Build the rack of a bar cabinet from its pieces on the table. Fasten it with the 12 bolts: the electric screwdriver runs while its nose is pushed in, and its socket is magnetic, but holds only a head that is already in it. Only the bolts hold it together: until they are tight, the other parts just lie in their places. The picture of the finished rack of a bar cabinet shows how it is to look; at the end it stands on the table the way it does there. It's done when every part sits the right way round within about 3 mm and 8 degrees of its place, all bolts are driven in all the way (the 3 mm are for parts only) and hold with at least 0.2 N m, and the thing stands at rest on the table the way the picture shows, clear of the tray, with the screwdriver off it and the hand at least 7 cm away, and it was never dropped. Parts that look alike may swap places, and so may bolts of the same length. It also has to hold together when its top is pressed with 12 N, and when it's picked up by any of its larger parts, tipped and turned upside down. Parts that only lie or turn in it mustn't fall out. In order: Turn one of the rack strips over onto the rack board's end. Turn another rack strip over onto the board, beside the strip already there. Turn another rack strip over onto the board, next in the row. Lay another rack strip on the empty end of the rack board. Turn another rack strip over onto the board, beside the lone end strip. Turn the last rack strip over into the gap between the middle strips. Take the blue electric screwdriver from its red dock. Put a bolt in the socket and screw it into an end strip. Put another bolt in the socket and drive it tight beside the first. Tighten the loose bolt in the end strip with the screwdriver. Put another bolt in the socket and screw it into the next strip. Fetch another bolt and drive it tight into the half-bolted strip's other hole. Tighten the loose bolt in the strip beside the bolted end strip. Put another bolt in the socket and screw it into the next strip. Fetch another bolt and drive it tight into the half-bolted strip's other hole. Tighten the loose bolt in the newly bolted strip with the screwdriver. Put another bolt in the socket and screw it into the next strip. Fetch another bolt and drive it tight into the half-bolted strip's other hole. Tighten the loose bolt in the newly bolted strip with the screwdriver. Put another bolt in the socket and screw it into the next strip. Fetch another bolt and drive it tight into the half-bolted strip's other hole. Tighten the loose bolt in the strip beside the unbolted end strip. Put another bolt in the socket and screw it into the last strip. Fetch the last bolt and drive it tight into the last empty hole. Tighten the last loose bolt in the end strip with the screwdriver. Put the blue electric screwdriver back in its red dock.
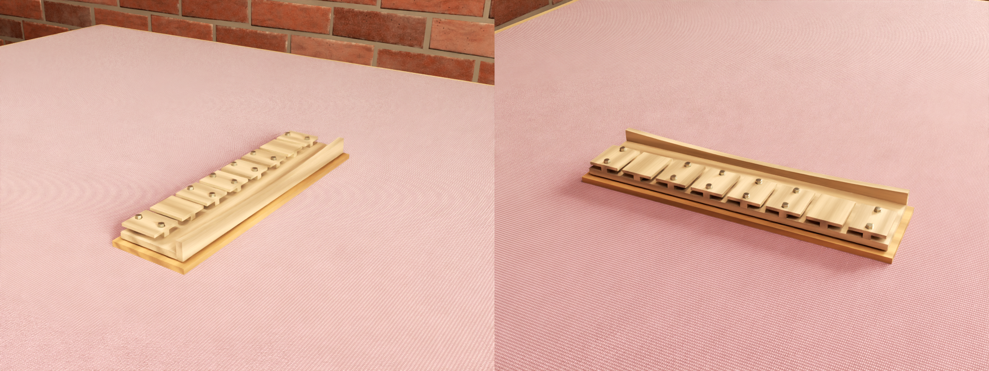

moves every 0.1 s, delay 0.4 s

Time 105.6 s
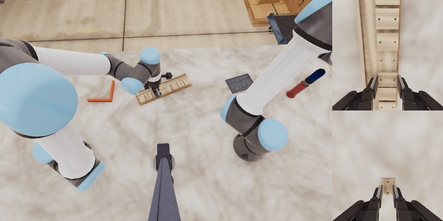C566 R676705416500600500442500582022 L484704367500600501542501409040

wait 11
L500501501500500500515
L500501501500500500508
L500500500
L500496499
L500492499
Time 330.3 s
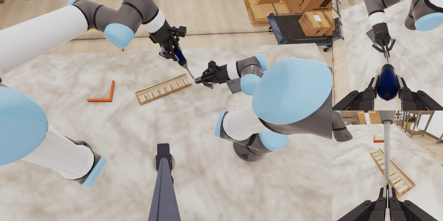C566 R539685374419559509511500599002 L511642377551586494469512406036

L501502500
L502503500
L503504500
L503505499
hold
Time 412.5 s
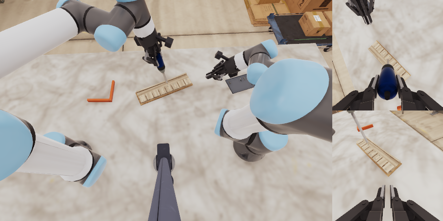C566 R554685382435575510530514594010 L490647375525597501467510406036

R554508510489523483500 L501508500
R553508510489523483500 L500505500
R550511510490521485500
R548517509491518486500 L500500500
R538524506494513489500
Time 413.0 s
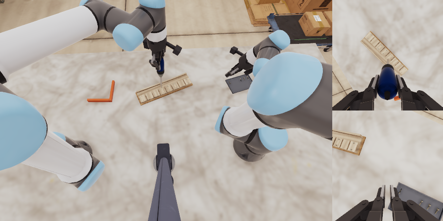C566 R585689388470594513575516564010 L492654375504600500466501406036

R524528503496509493500 L500499500
R512525501
R504517501500501498500
R501508501
R500503500
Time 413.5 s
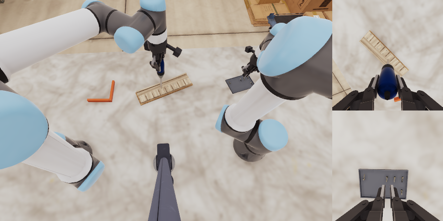C566 R611697393496600502595503532010 L492656375504600500466501406036

hold
hold
hold
hold
hold
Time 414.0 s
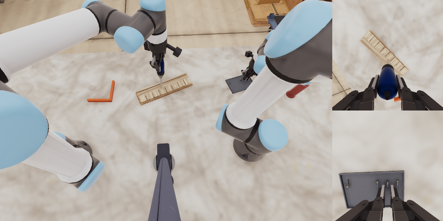C566 R614705393499600500596501528010 L492656375504600500466501406036

hold
hold
hold
hold
hold
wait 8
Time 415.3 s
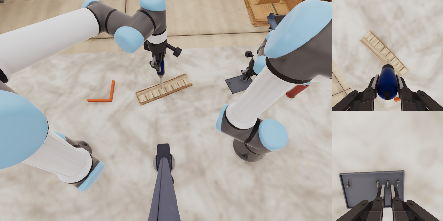C566 R614705393500600500596500528010 L492656375504600500466501406036

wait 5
R500502500
R500504501 L501500500
R500504501 L501501500
R500504500 L500501500
L499501500
R500502500
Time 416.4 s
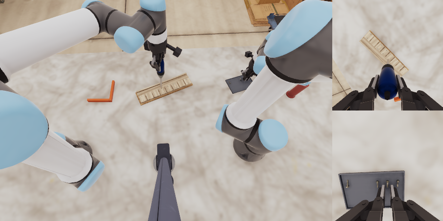C566 R614705393500600500596500528010 L492656375504600500466501406036

L500500500
hold
R500500500
R500501500
hold
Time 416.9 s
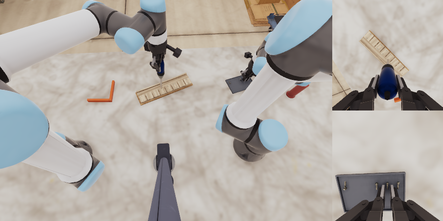C566 R614707393500600500596500528010 L492657375504600500466501406036

hold
hold
hold
hold
hold
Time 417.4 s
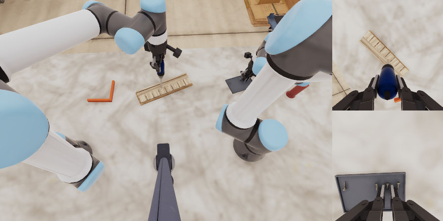C566 R614707393500600500596500528010 L492657375504600500466501406036

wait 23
R500501500 L500500500
L500501500
R500502499 L500502500
L500502500
L500502500
hold
L500500500
L500501500
hold
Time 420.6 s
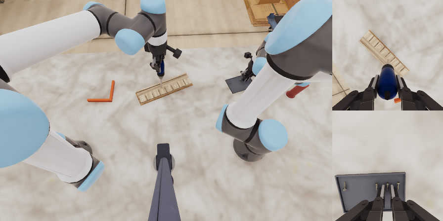C566 R614707393500600500596500528010 L492658375504600500466501406036

hold
hold
hold
hold
hold
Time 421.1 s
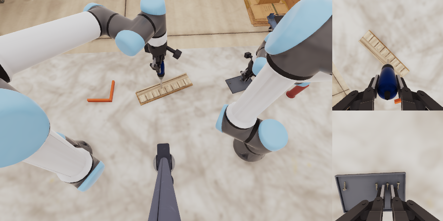C566 R614707393500600500596500528010 L492659375504600500466501406036

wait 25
R499502500500500500495 L500501500
R499502500500500500495 L500503500
L499504500
L499505500
R500502499 L500505500
hold
hold
hold
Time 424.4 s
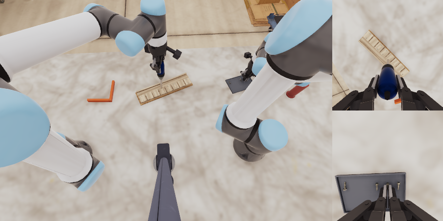C566 R614707393500600501596500528002 L492659375504600500466501406036

R500499499 L499503500
R499494499
R495485499501498501500
R487476498502494504500
R475474495505488507500 L500504499
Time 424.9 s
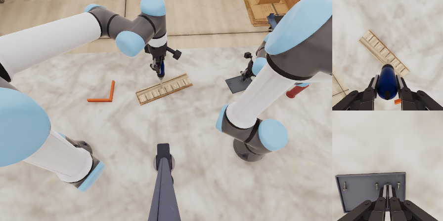C566 R614707393500600501596500528002 L492660375504600500466501406036

R463478492507483511500
R455484489509480513500
R452488488510478515500
R450491487510476516500 L500504500
R452493488510476517500
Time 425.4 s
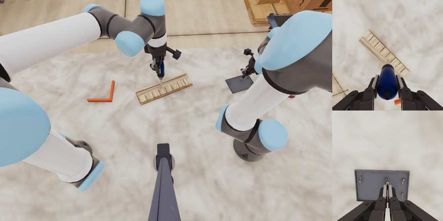C566 R608698392494600504593504537002 L492660375504600500466501406036

R453494488511476517500
R453493488511476517500
R452492487511476517500
R452491486511476517500
R451491486510476517500
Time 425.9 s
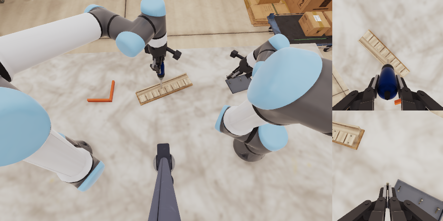C566 R582692385464592513566515574002 L492660375504600500466501406036

R450492487510477516500
R453492487509480514500 L499502500
R459493488507484511500 L499500499
R467495490505488509500 L499499499
R479497494503493506500
